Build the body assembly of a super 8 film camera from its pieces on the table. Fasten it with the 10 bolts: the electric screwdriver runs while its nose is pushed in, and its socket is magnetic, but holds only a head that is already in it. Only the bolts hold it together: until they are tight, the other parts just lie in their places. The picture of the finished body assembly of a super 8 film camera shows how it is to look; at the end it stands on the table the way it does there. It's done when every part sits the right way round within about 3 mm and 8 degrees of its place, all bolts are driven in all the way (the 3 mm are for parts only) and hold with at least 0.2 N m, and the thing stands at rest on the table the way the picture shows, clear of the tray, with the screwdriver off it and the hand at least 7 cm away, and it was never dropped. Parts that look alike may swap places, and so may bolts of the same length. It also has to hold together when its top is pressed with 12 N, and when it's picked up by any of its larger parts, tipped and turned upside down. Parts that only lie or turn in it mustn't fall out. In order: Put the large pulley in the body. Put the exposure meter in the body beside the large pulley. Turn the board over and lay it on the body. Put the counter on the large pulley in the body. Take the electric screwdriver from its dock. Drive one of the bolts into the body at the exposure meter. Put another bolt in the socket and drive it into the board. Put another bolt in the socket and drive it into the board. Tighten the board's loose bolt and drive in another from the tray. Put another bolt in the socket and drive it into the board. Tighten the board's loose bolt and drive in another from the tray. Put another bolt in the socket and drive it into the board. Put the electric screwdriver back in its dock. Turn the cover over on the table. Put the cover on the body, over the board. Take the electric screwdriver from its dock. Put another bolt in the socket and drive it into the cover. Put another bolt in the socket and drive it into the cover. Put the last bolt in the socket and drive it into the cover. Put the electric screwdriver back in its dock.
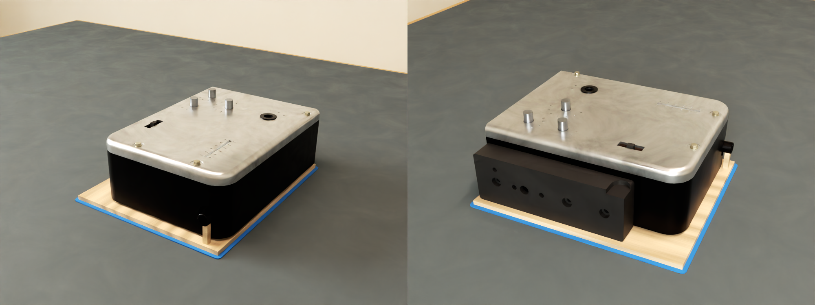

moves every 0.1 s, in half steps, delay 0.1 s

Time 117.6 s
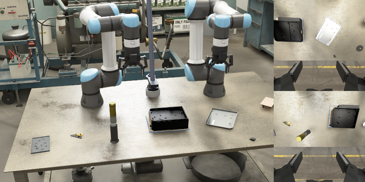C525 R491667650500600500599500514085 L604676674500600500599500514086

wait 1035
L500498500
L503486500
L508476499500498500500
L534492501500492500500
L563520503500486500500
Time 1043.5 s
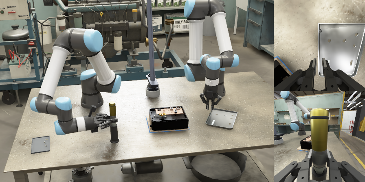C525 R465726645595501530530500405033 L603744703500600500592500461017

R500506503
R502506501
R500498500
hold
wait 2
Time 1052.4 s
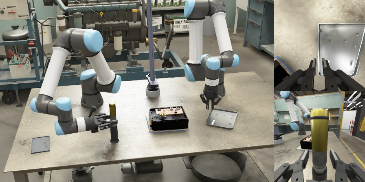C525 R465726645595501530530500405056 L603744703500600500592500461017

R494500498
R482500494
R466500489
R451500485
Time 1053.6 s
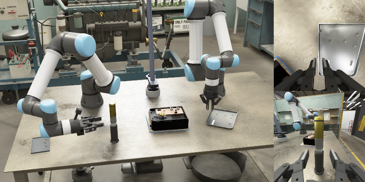C525 R448726639595501530530500405056 L603744703500600500592500461017

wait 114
L500502500
L497512500
L497526500
L497540500
L497548500
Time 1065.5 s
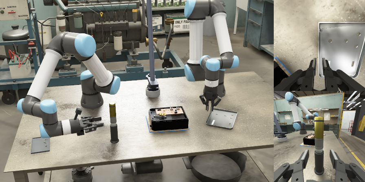C525 R448726639595501530530500405056 L603748703500600500592500461017

L497540500
L500526500
hold
L500502500
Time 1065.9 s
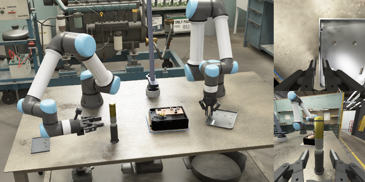C525 R448726639595501530530500405056 L603755703500600501592500461017

hold
hold
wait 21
L500500500500500500484
hold
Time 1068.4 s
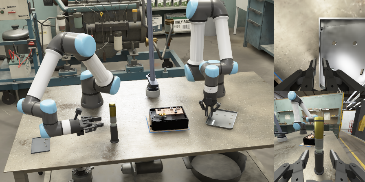C525 R448726639595501530530500405056 L603755703500600500592500461015

hold
hold
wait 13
L503494500501500506500
L504484501505502514500
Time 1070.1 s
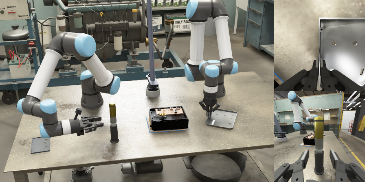C525 R448726639595501530530500405056 L603755703500600500592501461002

L510474507510508520500
L516466515513516523500
L523464523513522523500
L525466527514526524500
